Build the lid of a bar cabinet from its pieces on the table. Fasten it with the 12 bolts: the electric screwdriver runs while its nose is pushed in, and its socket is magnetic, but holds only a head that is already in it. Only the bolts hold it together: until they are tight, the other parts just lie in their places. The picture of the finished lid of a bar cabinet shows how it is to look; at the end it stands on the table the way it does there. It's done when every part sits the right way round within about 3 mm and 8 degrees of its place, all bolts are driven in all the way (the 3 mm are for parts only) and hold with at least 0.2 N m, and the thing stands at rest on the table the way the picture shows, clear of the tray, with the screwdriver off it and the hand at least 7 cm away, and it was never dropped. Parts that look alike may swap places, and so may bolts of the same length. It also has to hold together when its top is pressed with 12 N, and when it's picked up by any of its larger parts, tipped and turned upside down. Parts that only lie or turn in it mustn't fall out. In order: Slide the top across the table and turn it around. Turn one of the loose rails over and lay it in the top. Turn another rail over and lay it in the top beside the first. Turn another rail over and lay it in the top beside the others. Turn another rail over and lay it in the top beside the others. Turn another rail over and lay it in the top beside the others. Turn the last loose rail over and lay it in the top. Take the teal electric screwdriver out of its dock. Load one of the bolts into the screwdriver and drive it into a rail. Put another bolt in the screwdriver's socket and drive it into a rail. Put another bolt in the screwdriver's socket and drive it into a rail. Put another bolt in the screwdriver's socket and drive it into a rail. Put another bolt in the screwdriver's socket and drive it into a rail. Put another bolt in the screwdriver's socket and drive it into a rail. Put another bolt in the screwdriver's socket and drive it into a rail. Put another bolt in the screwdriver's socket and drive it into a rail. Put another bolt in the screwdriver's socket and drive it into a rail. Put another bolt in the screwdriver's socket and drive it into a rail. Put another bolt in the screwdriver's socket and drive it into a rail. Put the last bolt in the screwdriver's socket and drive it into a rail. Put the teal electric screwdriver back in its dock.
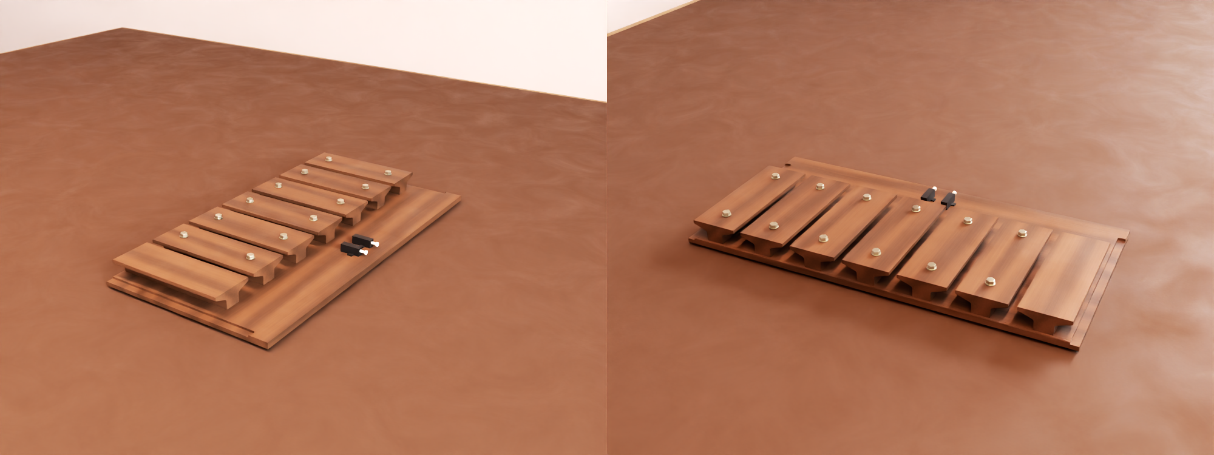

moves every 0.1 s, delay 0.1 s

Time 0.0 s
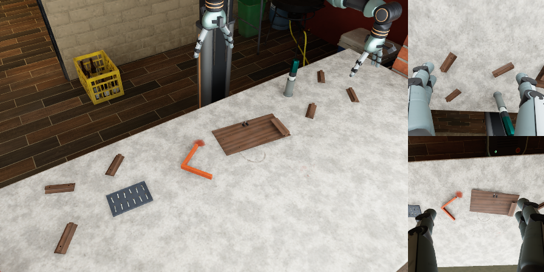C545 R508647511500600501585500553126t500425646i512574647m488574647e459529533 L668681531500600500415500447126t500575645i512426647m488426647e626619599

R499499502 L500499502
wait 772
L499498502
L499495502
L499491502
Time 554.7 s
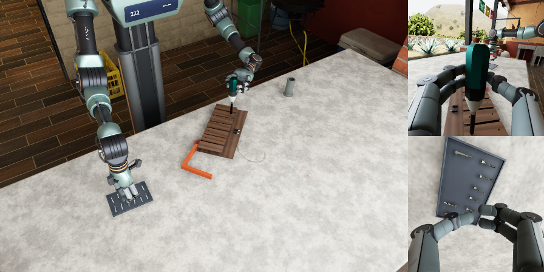C545 R431730404499600491575495434006t500488629i512511630m488511631e400662482 L531698522454495411411499546027t500523645i512479647m488479646e516667632

L499505500
hold
L500503501
L501504501
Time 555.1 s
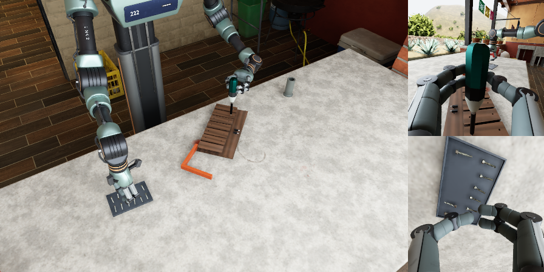C545 R431730404499600491575495434006t500488629i512511630m488511631e400662482 L531699521454494411411499546027t500523645i512479647m488479646e515668631

hold
hold
L500503502
hold
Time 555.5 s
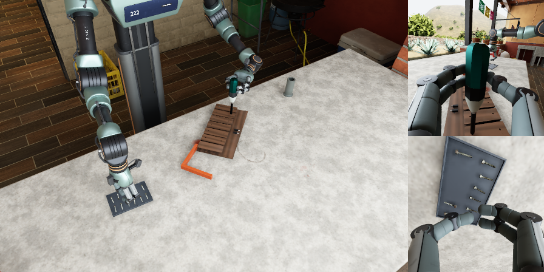C545 R431730404499600491575495434006t500488629i512511630m488511631e400662482 L531699521454494411411499546027t500523645i512479647m488479646e515668630

L499504503
hold
hold
L499504501
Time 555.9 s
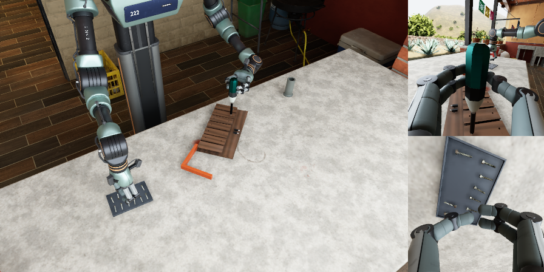C545 R431730404499600491575495434006t500488629i512511630m488511631e400662482 L531700522454494411411499546027t500523645i512479647m488479646e515668630

hold
hold
L499503501
L500504500
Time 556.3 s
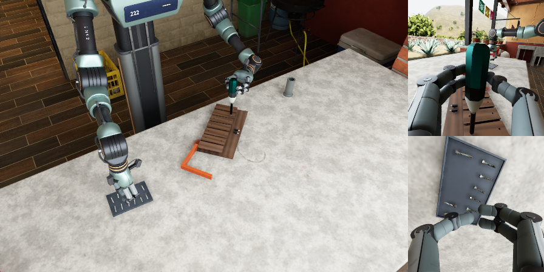C545 R431730404499600491575495434006t500488629i512511630m488511631e400662482 L531700521454494411411499546027t500523645i512479647m488479646e515668630

hold
hold
hold
L501504502
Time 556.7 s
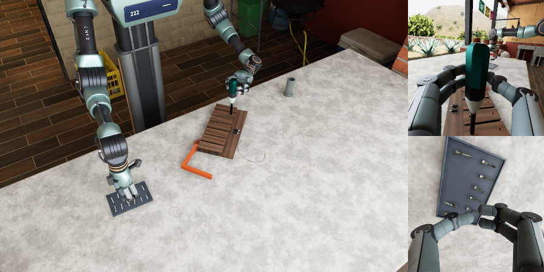C545 R431730404499600491575495434006t500488629i512511630m488511631e400662482 L531700521454494411411499546027t500523645i512479647m488479646e515669630

hold
L500504502
hold
hold
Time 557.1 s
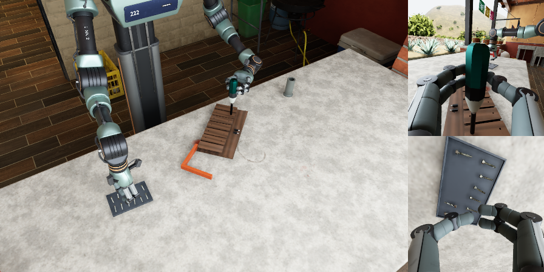C545 R431730404499600491575495434006t500488629i512511630m488511631e400662482 L531700521454494411411499546027t500523645i512479647m488479646e515669630

hold
L500504502
hold
hold
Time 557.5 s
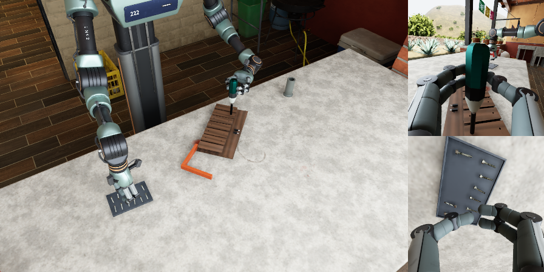C545 R431730404499600491575495434006t500488629i512511630m488511631e400662482 L531700521454494411411499546027t500523645i512479647m488479646e515669630

hold
hold
L500504502
Li500523490
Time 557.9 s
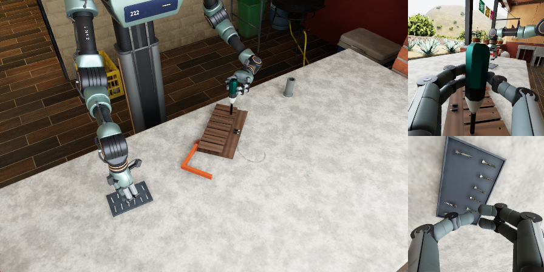C545 R431730404499600491575495434006t500488629i512511630m488511631e400662482 L531701521454494411411499546027t500523645i512479647m488479646e515669630

hold
hold
L500504501
hold
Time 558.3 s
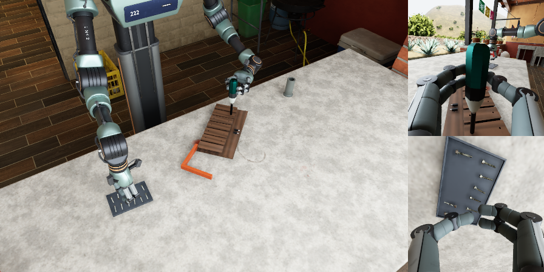C545 R431730404499600491575495434006t500488629i512511630m488511631e400662482 L531701521454494411411499546027t500523645i512480646m488479646e515669630

hold
hold
L499504502
hold
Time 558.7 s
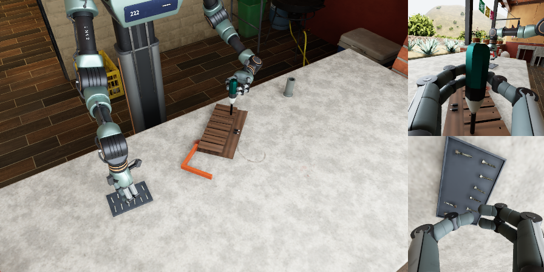C545 R431730404499600491575495434006t500488629i512511630m488511631e400662482 L531701521454494411411499546027t500523645i512480646m488479646e515669629

hold
L500504502
hold
L500504501
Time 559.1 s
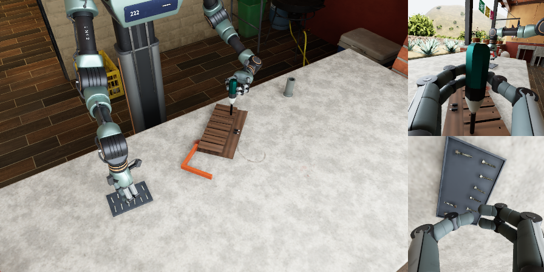C545 R431730404499600491575495434006t500488629i512511630m488511631e400662482 L531701521454494411411499546027t500523645i512480646m488479646e515669629

hold
hold
L500504502
hold
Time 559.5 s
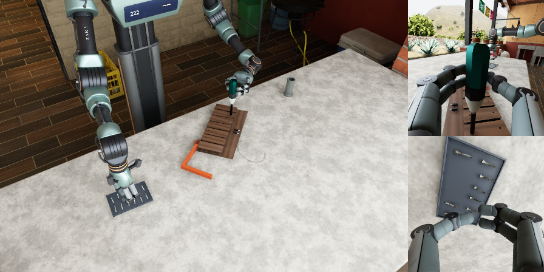C545 R431730404499600491575495434006t500488629i512511630m488511631e400662482 L531701521454494411411499546027t500523645i512480646m488479646e515669629

L500504502
hold
Lt500470486i500519493m500517494
L499505502m500516495
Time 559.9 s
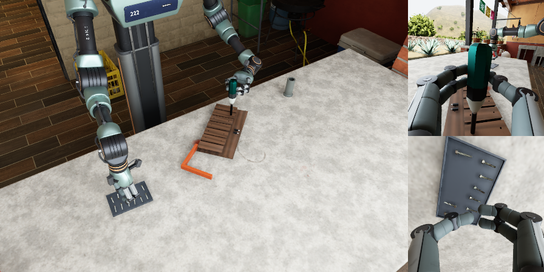C545 R431730404499600491575495434006t500488629i512511630m488511631e400662482 L531701521454494411411499546027t500525646i512481645m488480645e515669629

Lt500471487m500518494
L500504502i500521492
hold
hold
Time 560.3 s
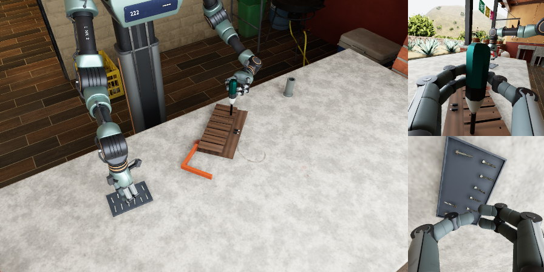C545 R431730404499600491575495434006t500488629i512511630m488511631e400662482 L531701521454494411411499546027t500524645i512480646m488479646e515669629

L500505502
hold
hold
hold
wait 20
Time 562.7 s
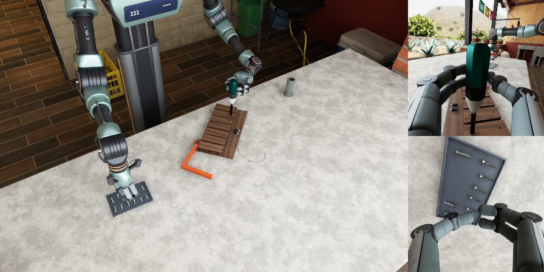C545 R431730404499600491575495434006t500488629i512511630m488511631e400662482 L531701521454494411411499546027t500523645i512480646m488479646e515669629

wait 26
Lt500472487
hold
hold
hold
R501500501 L500502502
R502501501499500500500 L499499501
R505504502498501500500 L499497498503500500500
R507508503496502500500 L499497495506500500500
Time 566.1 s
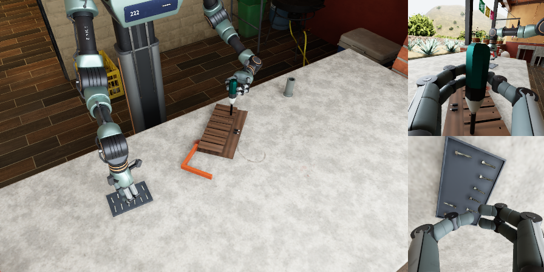C545 R432730404499600490575495434006t500488629i512511630m488511631e401662482 L531701521454494411411498546027t500523645i512480646m488479646e515669630

R509513504496503500500 L499498489511500500500
R509516504495503501500 L499499483514500500500
R509517504 L500500479517500501500
R507515503 L502500478519500501500
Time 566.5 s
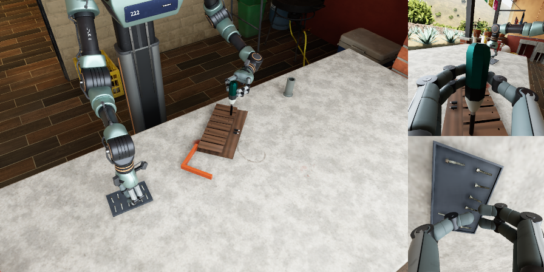C545 R435736405497599485572491432006t500488629i512511630m488511631e404664485 L531700515454509412411491545027t500523645i512480646m488479646e516668629

R503511501 L502501478519500501500
R501506501 L501503480517499501500
R499503501 L500501486512499501500
L500498493506500500500
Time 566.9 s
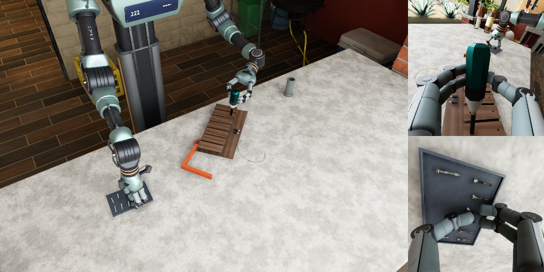C545 R437740406497599484572491432006t500488629i512511630m488511631e405663485 L532702507454528416411479542027t500523645i512479646m488479646e518670623

R499499501 L500494498502500500500
L500491501
L499488502500500500500
L498486501
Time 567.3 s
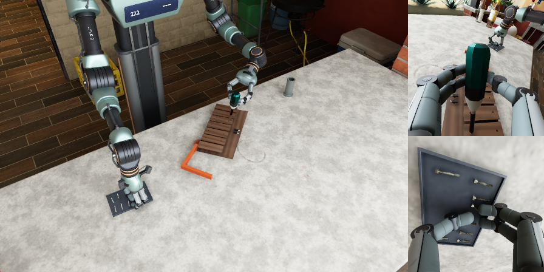C545 R437741406497599484572491432006t500488629i512511630m488511631e405663485 L532700506454533417411477540027t500523645i512479646m488479646e519670622

L498489501
L499494501
hold
hold
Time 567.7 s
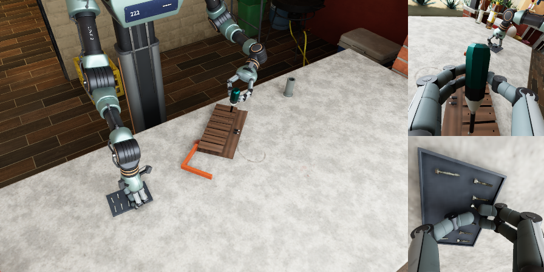C545 R437741406497599484572491432006t500488629i512511630m488511631e405663485 L532697506454533418411477540027t500523645i512479646m488479646e520670623

hold
hold
hold
Lm500521492
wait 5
R499500501
hold
R499500501
R499500501
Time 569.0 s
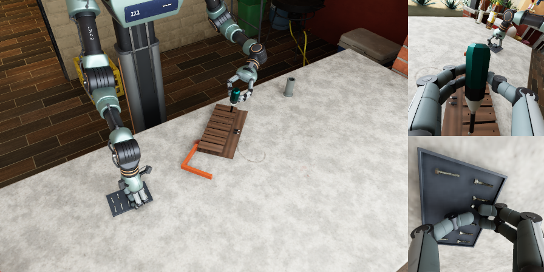C545 R437741406497599484572491432006t500488629i512511630m488511631e405663485 L532697506454533418411477540027t500523645i512479646m488479646e520670623

R499501501
hold
R499501501 Lt500473488
Rt500503501i500497501m500496500
Rt500505501i500496501m500495500
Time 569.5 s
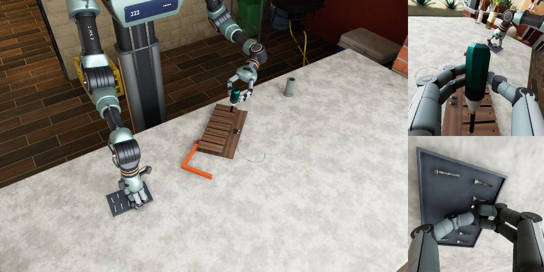C545 R437741406497599484572491432006t500488629i512511630m488511631e405663485 L532697506454533418411477540027t500523645i512479646m488479646e520670623

Ri500496501m500495500
R499501501t500504500i500495500m500496499
Rt500501499i500499500m500498499
Rt500502498i500498499m500497498
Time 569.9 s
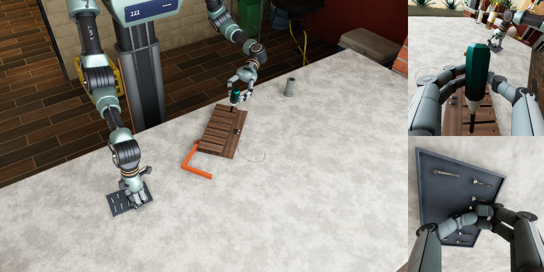C545 R437741405497599484572491432000t500494629i512506630m488505631e405663484 L532697506454533418411477540027t500523645i512479646m488479646e520670623

Rt500503498i500498499m500497498
Rm500497499
Rt500502499
hold
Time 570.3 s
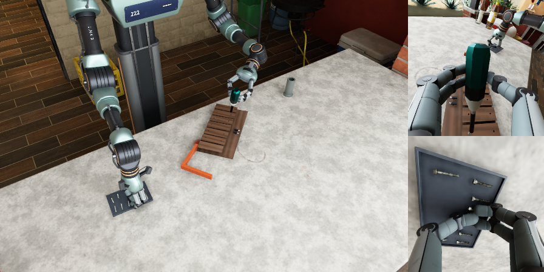C545 R437741405497599484572491432000t500495628i512505629m488504630e405663484 L532697506454533418411477540027t500523645i512479646m488479646e520670623

hold
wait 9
R499499501
R499495501 L500496500
R501489502500501499500 L499494500
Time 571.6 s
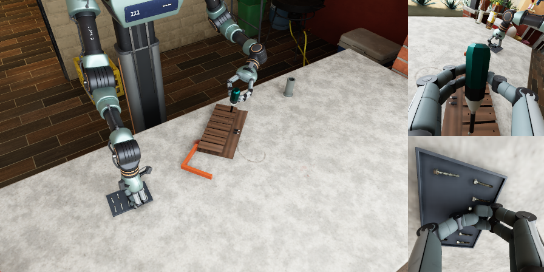C545 R437741406497599485572491432000t500495628i512505629m488504630e405663484 L532697506454533418411477540027t500523645i512479646m488479646e520670623

R504480504500503497500 L498491499
R507475510501506494500 L497489497499501501500
R515475520503512488500 L496486493497501502500
R523478528506518482500 L494484489495502503500
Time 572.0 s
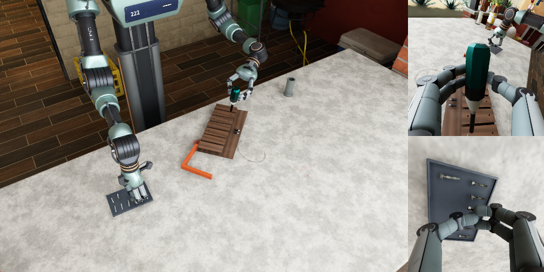C545 R439733408502599485567488427000t500495628i512505629m488504630e401667489 L531694504453532418412476541027t500523645i512479646m488479646e520670622

R528482532510523478500 L491483485494503505500
R528485533513526476500 L489482481492504506500
R525488533516527476500 L488482478491504507500
R523489532519526476500 L488483477489504508500
